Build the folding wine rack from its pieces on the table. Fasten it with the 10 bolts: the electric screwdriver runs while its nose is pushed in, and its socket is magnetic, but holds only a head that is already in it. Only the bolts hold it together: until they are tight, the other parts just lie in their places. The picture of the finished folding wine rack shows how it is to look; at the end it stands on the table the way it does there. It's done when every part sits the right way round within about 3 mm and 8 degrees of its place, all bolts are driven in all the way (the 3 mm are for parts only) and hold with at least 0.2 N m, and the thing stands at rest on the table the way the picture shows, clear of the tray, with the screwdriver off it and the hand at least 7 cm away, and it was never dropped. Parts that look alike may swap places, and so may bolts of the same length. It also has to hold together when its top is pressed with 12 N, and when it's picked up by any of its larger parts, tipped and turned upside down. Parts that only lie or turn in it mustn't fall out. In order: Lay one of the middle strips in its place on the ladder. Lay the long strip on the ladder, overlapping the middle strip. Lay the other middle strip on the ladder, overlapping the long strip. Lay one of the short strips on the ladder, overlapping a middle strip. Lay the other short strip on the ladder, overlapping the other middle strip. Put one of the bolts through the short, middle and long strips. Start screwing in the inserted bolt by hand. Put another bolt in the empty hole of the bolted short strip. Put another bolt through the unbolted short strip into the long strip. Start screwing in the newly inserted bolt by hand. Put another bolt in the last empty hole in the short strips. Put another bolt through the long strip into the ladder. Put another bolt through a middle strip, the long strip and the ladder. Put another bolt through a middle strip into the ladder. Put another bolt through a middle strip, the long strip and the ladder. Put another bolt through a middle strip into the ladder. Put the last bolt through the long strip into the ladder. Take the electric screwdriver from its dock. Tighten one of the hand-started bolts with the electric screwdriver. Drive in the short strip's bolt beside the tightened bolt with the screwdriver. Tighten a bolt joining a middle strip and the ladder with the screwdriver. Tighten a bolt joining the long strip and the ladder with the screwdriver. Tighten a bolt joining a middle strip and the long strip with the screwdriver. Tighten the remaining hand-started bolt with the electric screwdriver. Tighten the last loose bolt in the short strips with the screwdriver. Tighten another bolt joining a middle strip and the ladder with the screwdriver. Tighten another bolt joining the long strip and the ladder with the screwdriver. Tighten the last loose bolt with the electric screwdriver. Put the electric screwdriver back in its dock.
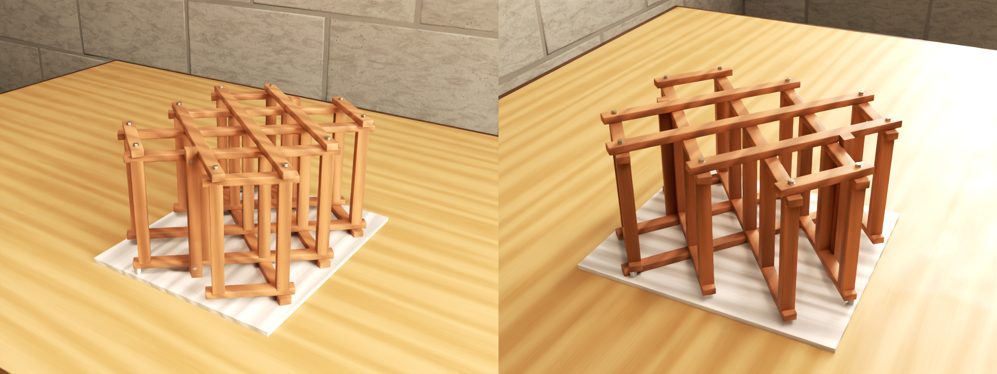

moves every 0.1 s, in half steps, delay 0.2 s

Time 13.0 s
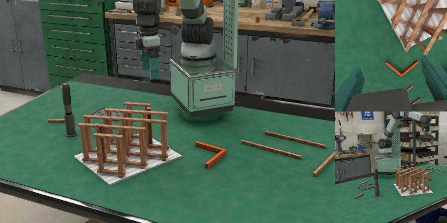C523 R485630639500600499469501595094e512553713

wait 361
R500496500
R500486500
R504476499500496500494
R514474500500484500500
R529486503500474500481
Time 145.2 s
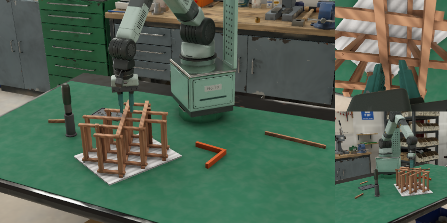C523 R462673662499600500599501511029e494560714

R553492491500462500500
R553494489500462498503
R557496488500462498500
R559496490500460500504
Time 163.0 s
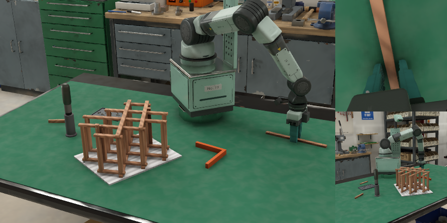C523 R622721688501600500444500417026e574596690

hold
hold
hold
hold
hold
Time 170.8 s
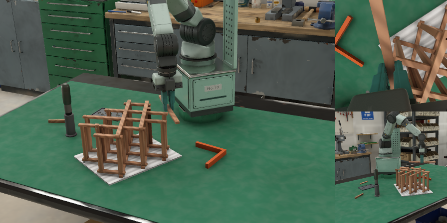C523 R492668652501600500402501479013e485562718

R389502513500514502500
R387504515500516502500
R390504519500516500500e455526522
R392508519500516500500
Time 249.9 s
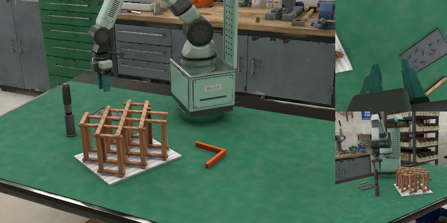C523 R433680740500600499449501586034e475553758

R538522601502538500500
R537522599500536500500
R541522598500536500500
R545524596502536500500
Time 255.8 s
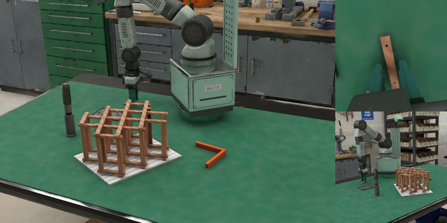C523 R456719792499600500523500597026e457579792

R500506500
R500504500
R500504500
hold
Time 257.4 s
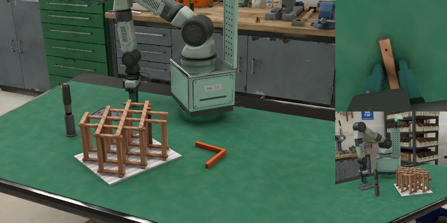C523 R456721792499600500523500597026e456581792

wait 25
R500502500500500500474
hold
hold
hold
hold
hold
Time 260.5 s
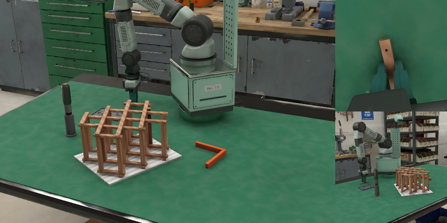C523 R456721792500600500523500597013e455581792

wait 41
R500496500
R500484500
R500462500500496500500
R498440500500492500500
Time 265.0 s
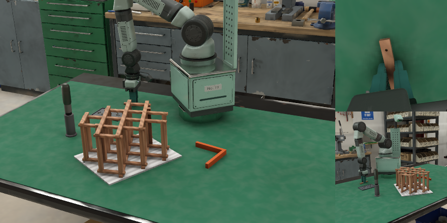C523 R456720792499600500523500597013e456580792

R498418498500486500500
R497402494500482500500
R489394486500476500500
R479398475500474500500
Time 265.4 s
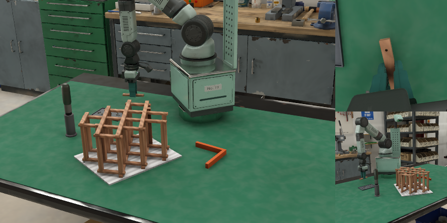C523 R456704792499600500514500599013e467564788

R467408459500472498500
R454424445500470498500
R443440431500468500500
R440460423500468500500
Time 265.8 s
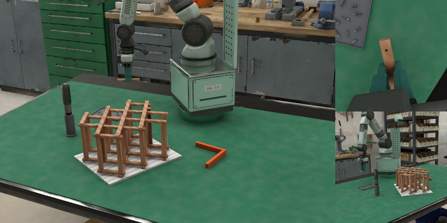C523 R449685784499600500494500600013e480551779

R441470415498470500500
R448474410498470500500
R461476401500468500500
R474478397500466500500
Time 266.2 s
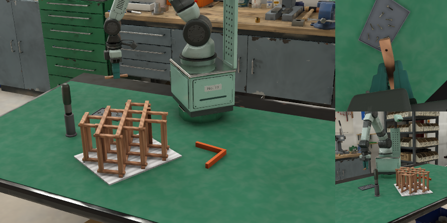C523 R438677766499600500472500596013e481549770

R492480392500468500500
R506482395500470500500
R518482393498470500500
R527484396498470500500
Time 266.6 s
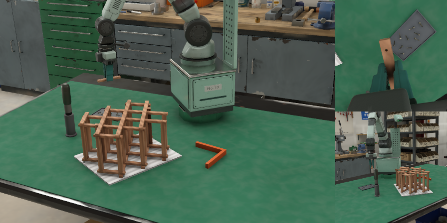C523 R435673744500600500450500587013e481549760

R535486399500470500500
R542488399500468498500
R548490402500470498500
R552490404500470500500
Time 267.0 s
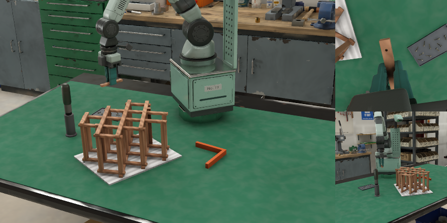C523 R442670723500600500432500574013e485548752

R557490409500470500500
R562492412498470500500
R565496416498472498500
R568498413500470498500
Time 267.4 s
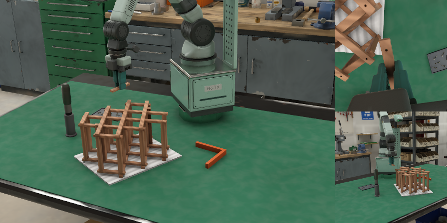C523 R452668706500600500420500560013e488547746

R569500419500470500500
R574500420500470500500
R576502422500470500500
R577502426500472498500
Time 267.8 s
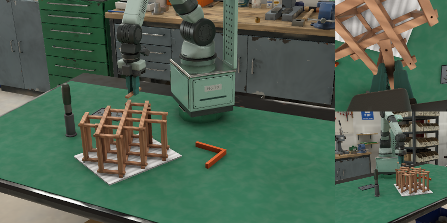C523 R467668688500600500409500541013e491548738

R577506428498472500500e507514460
R577510430498470500500
R567520440500472500500
R555532452500476498500
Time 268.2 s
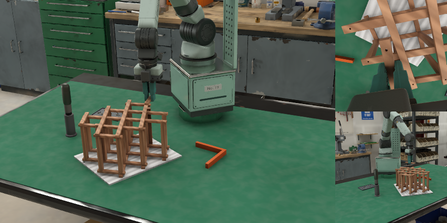C523 R485669671500600500402500518013e495551727

R536536472500484498500
R514530487
R502518498500498500500
R500508500
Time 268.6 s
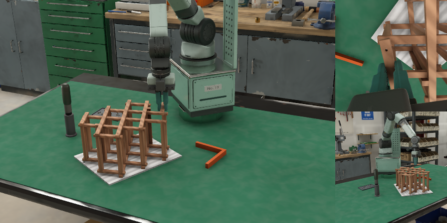C523 R493675664501600500400501506013e494556719

hold
hold
hold
hold
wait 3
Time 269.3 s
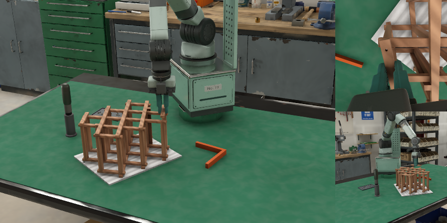C523 R493676664501600500400501505013e494556718

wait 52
R500506498
R500514498500500502500
R500518498
R500516498
R500512498
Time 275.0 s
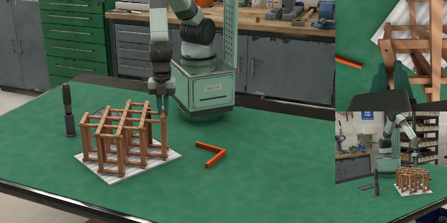C523 R493678664500600500400500506013e494557717

R500508500
R500504500
hold
hold
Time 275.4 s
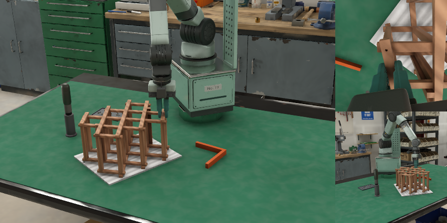C523 R493681664500600500400500505013e494558715

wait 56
R500500500500500500515
R500500500500500500511
hold
hold
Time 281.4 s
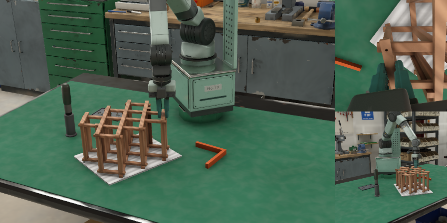C523 R493681664500600500400500505023e494558715

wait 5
Re510498496
hold
R500500500
hold
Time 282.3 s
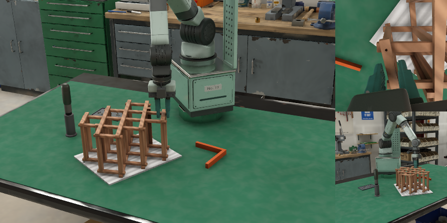C523 R493681664500600500400500505024e495558715

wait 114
R500492500
R500482500
R493468507504508499500
R483458517508518497500
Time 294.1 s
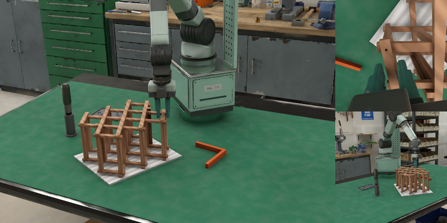C523 R493680664500600500400500505024e495558715

R468452528511526496500
R457450536513532496500
R451450543515536495500
R447450546515536493500
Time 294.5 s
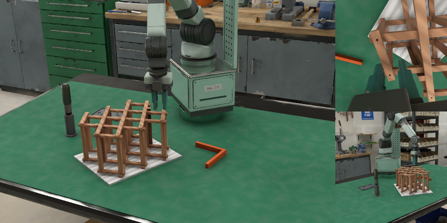C523 R489671668502600506402501519024e495553722

R445452548515536493500
R446454550515534493500
R444458552515534491500
R446460552515534491500
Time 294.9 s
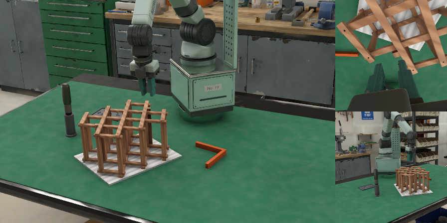C523 R477660678509598515411502545024e493551729

R447466556515536491500
R445470560512536490500
R444476564512536490500
R446480562512534488500
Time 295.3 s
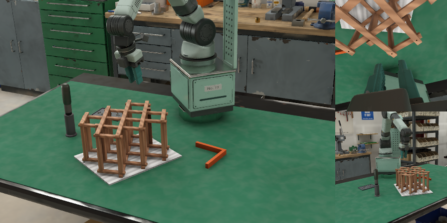C523 R466652689520596521425502566024e490550734

R450486563510534488500
R449490570510536486500
R453494569510536486500
R453498569508536486500
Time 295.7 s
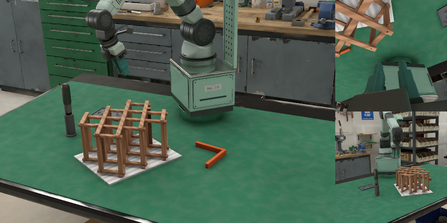C523 R455648703534592521444502583024e483552739

R455500569506536487500
R455504571506536485500
R460508572505534483500
R462512572503534483500
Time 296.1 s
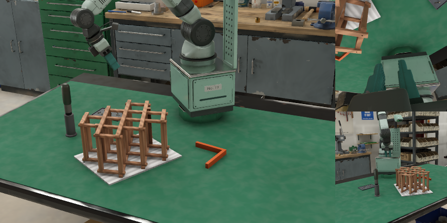C523 R445648717548587515468502595024e476556745

R463518569504536485500
R465522569502536486500
R467528571499536484500
R471532570499536484500
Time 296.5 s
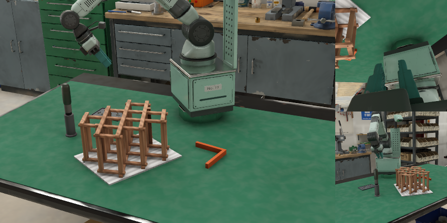C523 R438650730559581504490502599024e469560750

R473536568499536484500
R474538563497534484500
R475546565495536485500
R478550561495536485500
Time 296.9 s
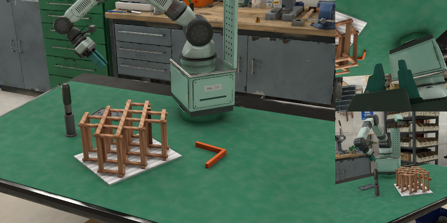C523 R431658746567572485519502598024e457571762

R479558554496534487500
R481572552494534487500
R484580539494532487500
R487586531494530487500
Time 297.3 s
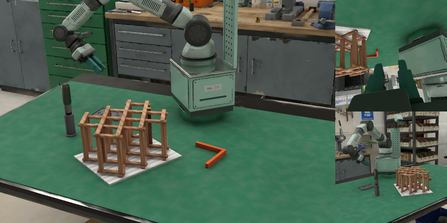C523 R426669758568564465544501590024e449585773

R489592520494526491500
R492594512495524493500
R496594503495520493500
R498594498495518495500
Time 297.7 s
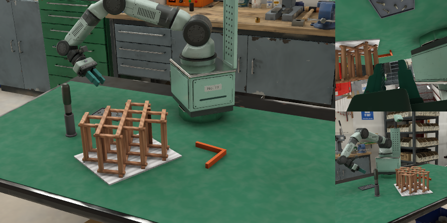C523 R423687764565556449561501579024e444602782

R499590494497516496500
R499586496497514496500
R500566498498510498500
R500542500
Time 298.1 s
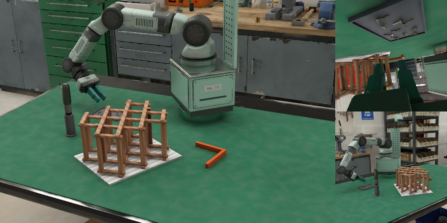C523 R423707764560552439571500570024e441619786

R498522498500502500500
hold
hold
hold
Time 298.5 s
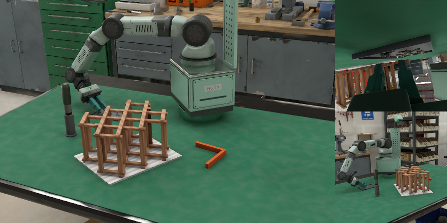C523 R423715764559551437573500568024e441625787

hold
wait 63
R500502500500500500488
R500504500500504500500
R500506500500506500500
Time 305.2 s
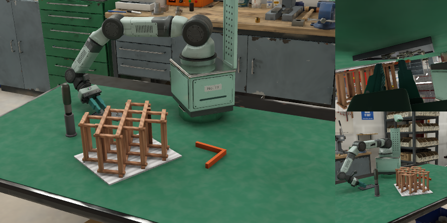C523 R422715764559551437573500568024e441625787

R498508502
R498512500500502500500
R500510500
R500506500
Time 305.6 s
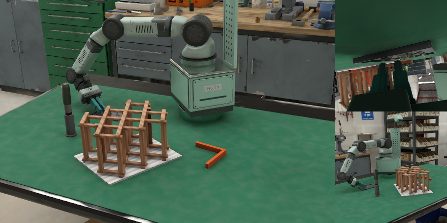C523 R422716764557551435575500566012e442626788

hold
R500502500500500500488
hold
hold
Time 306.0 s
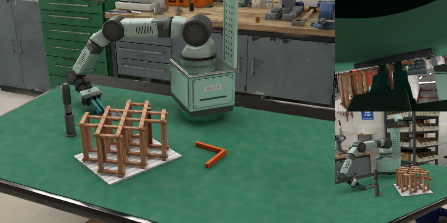C523 R422717764557551435575500566012e442627788

hold
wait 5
Re502500510
hold
hold
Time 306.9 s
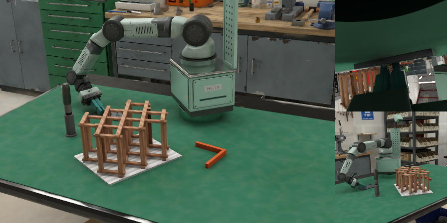C523 R422717764557551435575500566006e442627788

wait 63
R500500500
R500492500
R500480500
R498460500505498505500
R498440498510496510500
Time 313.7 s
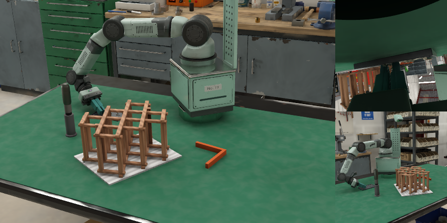C523 R422717764557551435575500566006e442627789

R496420490517494515500
R496412478519492519500
R493416461522490525500
R494430444523488527500
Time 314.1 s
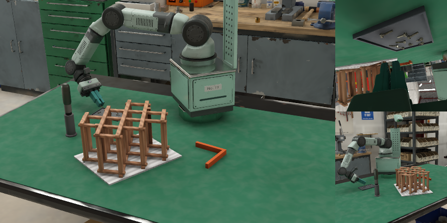C523 R422703762554561441574501568006e444603784

R494446428525488526500
R494460418523488527500
R493466412521490529500
R495468412521490529500
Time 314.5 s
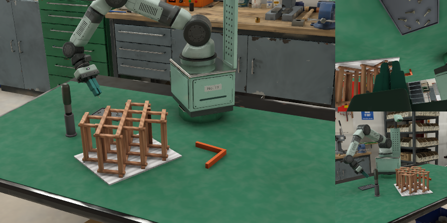C523 R421690750544579457568502574006e450582768

R497468411521490529500
R496470407519488529500
R498470407518488531500
R498472407518488531500
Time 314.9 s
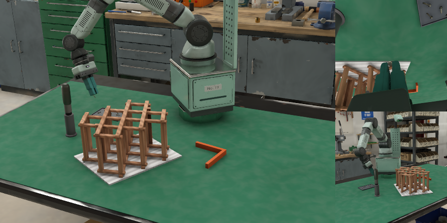C523 R420683731529592473561504579006e460569752

R501474409518488531500
R501476411516490532500
R504474406514488532500
R504474406514488532500
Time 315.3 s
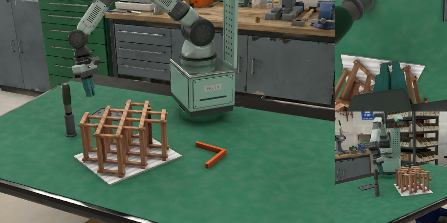C523 R420677712509599486553507585006e471562736

R508476403514488532500
R508480407512488532500
R510480405512488534500
R512480407510488535500
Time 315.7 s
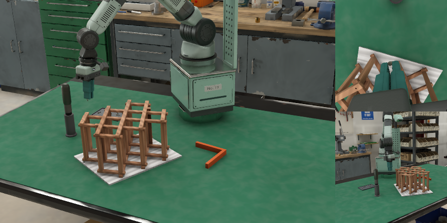C523 R421672692487599495543510590006e485560721

R512486417509488531500
R508496438508490525500
R503506461505494517500
R501516484
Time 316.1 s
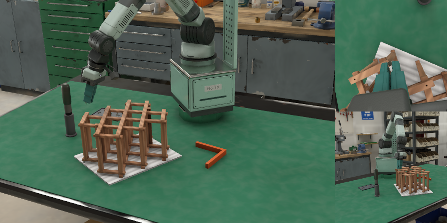C523 R423669676467595500534512593006e496562710

R500516498
hold
hold
hold
